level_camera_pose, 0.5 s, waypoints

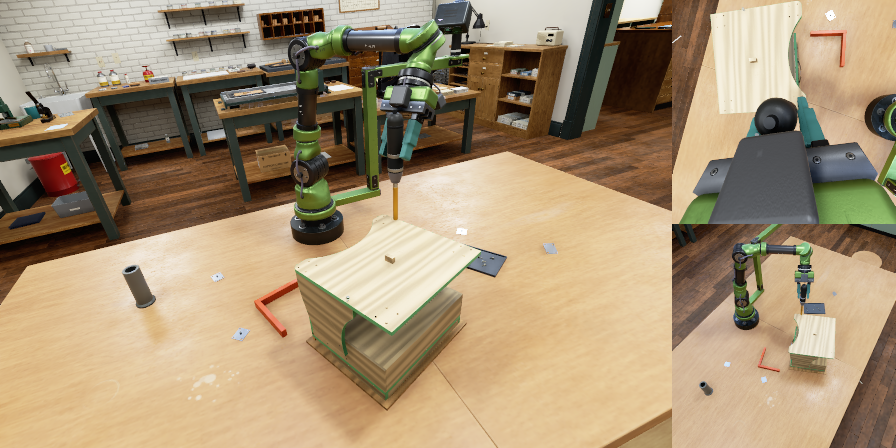R 98 237 675, -33 85 -41, -76 2 65, 36. Camera 1350, -4 50 86, 100 9 0
R525559419467585459424502565036

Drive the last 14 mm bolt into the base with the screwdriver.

R524560419467585459424502565026
